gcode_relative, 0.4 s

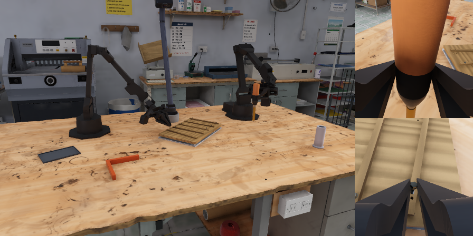R 240 -91 818, 62 48 -62, 68 -72 12, 6. L 368 324 957, 47 -82 -31, -87 -50 -1, 30. Camera 1417 -471 1230, -90 33 -29, 34 94 1

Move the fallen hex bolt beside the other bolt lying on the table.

T1 G91 G1 X2.4 Y-4.5 Z16.1 A-0.7 B0.7 C-1.5 S0.0
T2 G91 G1 X0.0 Y0.0 Z0.0 A0.0 B0.0 C0.0 S19.6
